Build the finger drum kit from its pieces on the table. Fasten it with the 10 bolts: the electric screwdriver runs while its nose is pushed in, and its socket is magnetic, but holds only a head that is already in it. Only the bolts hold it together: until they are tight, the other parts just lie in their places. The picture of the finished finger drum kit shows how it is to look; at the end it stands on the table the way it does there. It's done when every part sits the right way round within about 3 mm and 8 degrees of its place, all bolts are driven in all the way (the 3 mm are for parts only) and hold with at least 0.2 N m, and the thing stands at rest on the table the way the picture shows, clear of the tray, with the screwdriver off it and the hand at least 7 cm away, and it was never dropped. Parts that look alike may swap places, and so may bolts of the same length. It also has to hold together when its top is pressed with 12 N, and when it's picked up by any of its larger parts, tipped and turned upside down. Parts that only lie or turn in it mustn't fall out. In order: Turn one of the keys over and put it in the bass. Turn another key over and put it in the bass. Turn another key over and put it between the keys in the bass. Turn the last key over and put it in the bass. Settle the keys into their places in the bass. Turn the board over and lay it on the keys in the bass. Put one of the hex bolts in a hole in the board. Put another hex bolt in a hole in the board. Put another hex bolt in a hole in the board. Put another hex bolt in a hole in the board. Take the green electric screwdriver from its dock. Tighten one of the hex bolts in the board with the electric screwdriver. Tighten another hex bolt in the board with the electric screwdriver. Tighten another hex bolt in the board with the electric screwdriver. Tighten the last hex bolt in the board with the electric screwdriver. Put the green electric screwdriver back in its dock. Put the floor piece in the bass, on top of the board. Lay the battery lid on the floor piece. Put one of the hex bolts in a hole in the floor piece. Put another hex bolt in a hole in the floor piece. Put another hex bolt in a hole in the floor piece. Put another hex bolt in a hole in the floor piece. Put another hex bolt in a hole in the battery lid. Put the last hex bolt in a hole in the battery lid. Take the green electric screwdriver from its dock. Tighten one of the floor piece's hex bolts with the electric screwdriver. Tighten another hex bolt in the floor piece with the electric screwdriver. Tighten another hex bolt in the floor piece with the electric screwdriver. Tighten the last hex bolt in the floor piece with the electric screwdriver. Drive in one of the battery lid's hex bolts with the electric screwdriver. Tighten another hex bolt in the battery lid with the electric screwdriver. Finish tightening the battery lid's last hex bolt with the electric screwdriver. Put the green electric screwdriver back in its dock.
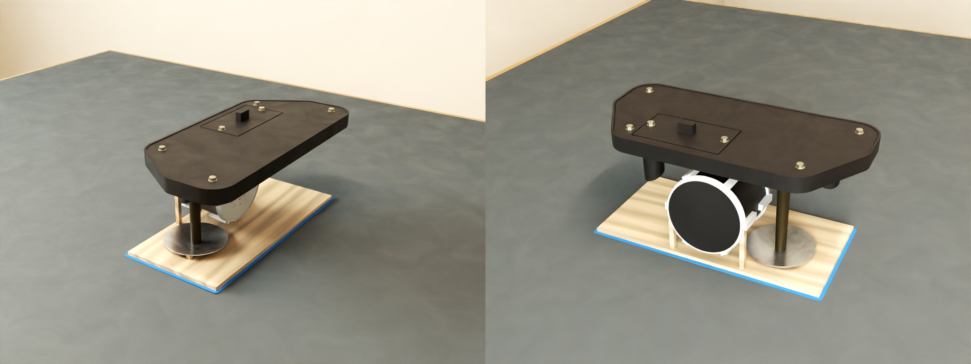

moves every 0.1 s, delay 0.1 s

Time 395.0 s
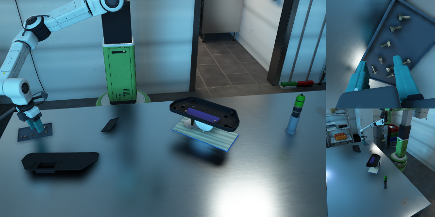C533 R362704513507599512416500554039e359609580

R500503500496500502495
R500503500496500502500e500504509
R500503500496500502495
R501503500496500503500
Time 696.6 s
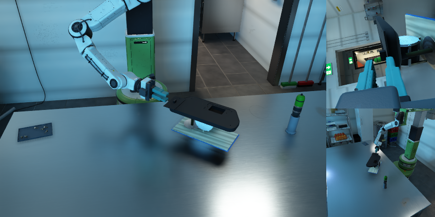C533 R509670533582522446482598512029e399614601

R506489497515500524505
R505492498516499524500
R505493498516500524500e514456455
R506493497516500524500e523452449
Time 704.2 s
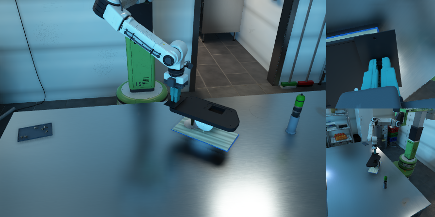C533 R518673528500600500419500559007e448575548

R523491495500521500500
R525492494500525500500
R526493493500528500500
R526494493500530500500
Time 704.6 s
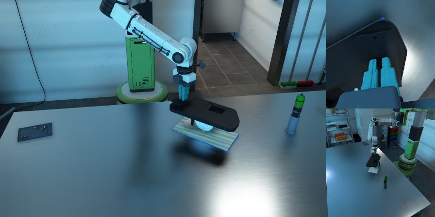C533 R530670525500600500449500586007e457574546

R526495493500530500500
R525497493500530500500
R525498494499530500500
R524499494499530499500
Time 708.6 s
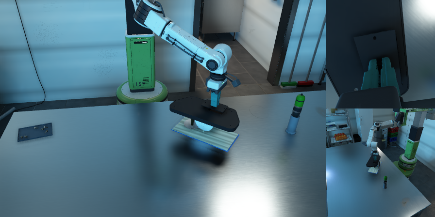C533 R561674517501600504555496584007e490584544

R505506500
R502506499
R501505500
R501503499
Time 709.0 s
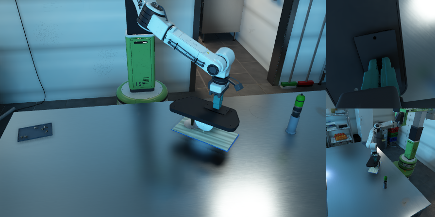C533 R562676517502600507555494583007e492587545

R502501499
R502500498
R503500499
R503500498499500499500
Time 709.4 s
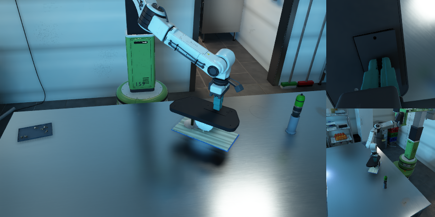C533 R563677517501600507555494583007e492587545

R503501498
R503501498498500498500
hold
R502500498498500498500
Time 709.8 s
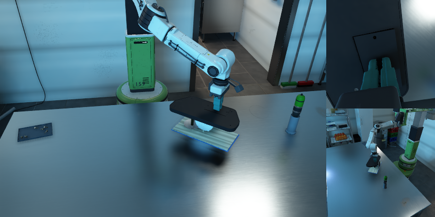C533 R563677517502600506555494584007e492587545

R501500497
R501500497499500498500
R501500496
R500500496
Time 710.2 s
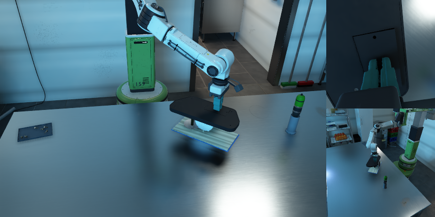C533 R563677516503600505554494584007e491587545

R500501496498500500500
R501501497497500501500
R501501497496500501500
R501502497496500501500
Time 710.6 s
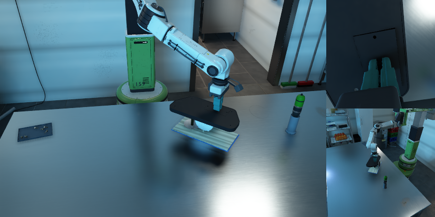C533 R563677516502600503554496584007e492586545

R501502498
R500502498498500500500
R500501499
R500501500
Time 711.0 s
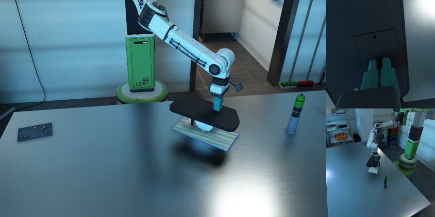C533 R563678516501600501554499584007e492586545

hold
hold
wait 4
R500501500499500500511
hold
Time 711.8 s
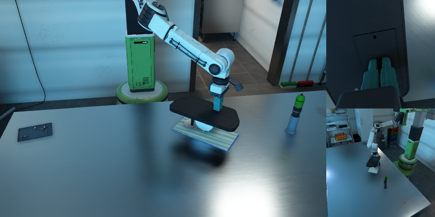C533 R563678516501600500554500584007e492585545

R500501500500500500500
hold
hold
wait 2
R500500500
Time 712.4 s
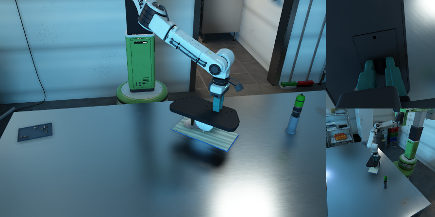C533 R563678516501600500554500584018e492586545

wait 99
R500497500
R499491500
R494485496499501500504
R486483490499502501500
R477485482498504501503
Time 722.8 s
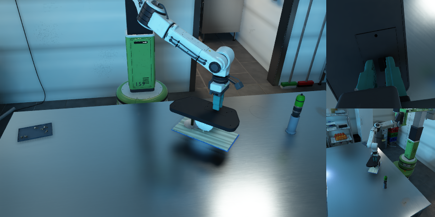C533 R561674515501600499555500584018e490582544

R467487474497505501500
R460489470496506502505
R456491468496507502500
R455493467495507502504
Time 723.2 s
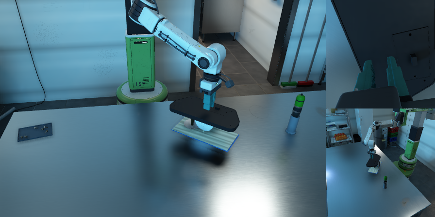C533 R547669504498600494561505579021e479578544

R453497466495508502500
R453500467494509502500
R452502468494509502500
R452502470493509502505
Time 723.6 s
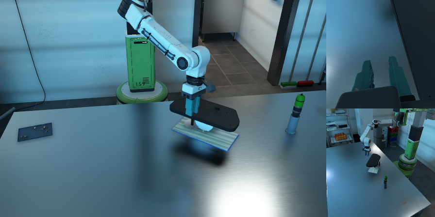C533 R525668488494599486571514569026e469577544

R451503471493510501500
R450504472492511501500
R449504473491511501500
R449504476491511501504
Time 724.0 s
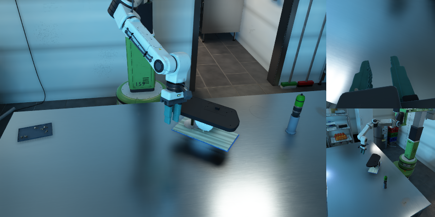C533 R504670476490597476580522555031e460577545

R446504478491512501500
R445505481490512501503
R445505485490512500500
R445506489489513499500
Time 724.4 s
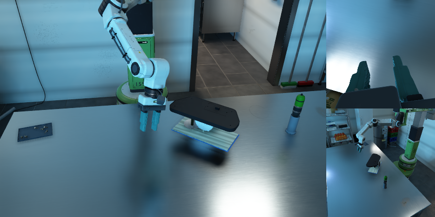C533 R483672468484593467587529539038e449577548

R444507493489513499500e469503511
R443507497488512499500e466506514
R443508501488512499500
R445509505488512498505e467505517
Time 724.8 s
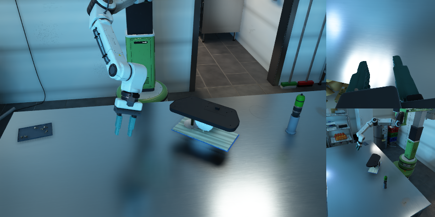C533 R456676466478586454594532514038e436579553

R446507508488512498500e465507520
R446510513488511497500
R447509516488511497500
R449511521489510497500
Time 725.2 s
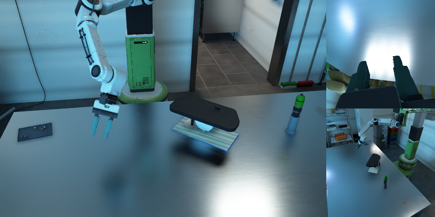C533 R436678469474579444596529496043e421581562

R451510523489509497497
R451510526489509497500
R453511528489509497500
R454510530490508497500
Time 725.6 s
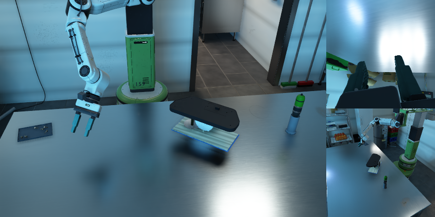C533 R413684481469570436595521476040e407586575

R455510532490507496500
R460509531491506497500
R468508526493505498500e482517538
R474507522494503498500e486524540
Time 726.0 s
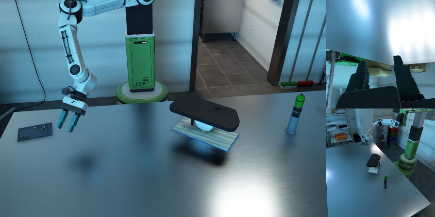C533 R398687492466563431593514467040e396594593

R475508521495503498500e489551560
R471510526495504497500e497572576
R466507529493504498500e506565572
R464507531493503498500e509544557
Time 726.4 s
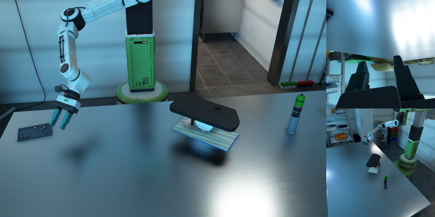C533 R384691504464558427591507460040e394617620

R465510531493503498500
R470513527494503498500e510522533
R478517520496502498500e512522522
R487517512498501499500
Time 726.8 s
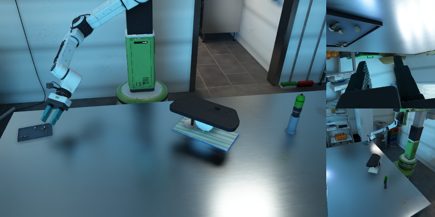C533 R372695514463554424590501456040e398628635

R494515505
R499510501
hold
hold
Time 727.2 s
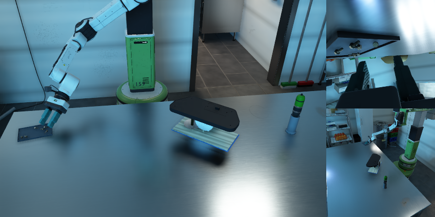C533 R370701516463553424590500456040e400631635

hold
hold
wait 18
R500500500499500500497e503505502
R499501500
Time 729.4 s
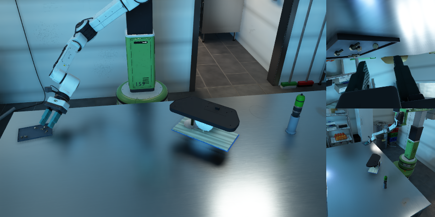C533 R370701516463553424590500456040e401631635

Re504505501
R499501500
R500502500500500500497e504505500
R500502500
